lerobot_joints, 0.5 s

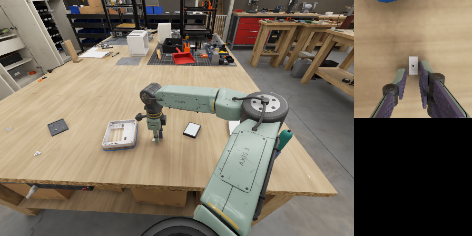R joints 39 105 -96 107 -78 80 -21, 694 119 26, 0 0 -100, 100 -4 0, 20. Torso joints 581. Base. Camera 240 4 558, 75 3 -66, 5 -100 0
{"j1.pos": 39.2, "j2.pos": 104.6, "j3.pos": -96.2, "j4.pos": 107.3, "j5.pos": -77.8, "j6.pos": 79.9, "j7.pos": -21.3, "grip.pos": 17, "t1.pos": 580.7, "forward.pos": 0.0, "left.pos": 0.0, "turn_left.pos": 0.0}

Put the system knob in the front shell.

{"j1.pos": 38.9, "j2.pos": 103.9, "j3.pos": -97.1, "j4.pos": 107.2, "j5.pos": -78.6, "j6.pos": 79.3, "j7.pos": -21.3, "grip.pos": 17, "t1.pos": 580.7, "forward.pos": 0.0, "left.pos": 0.0, "turn_left.pos": 0.0}
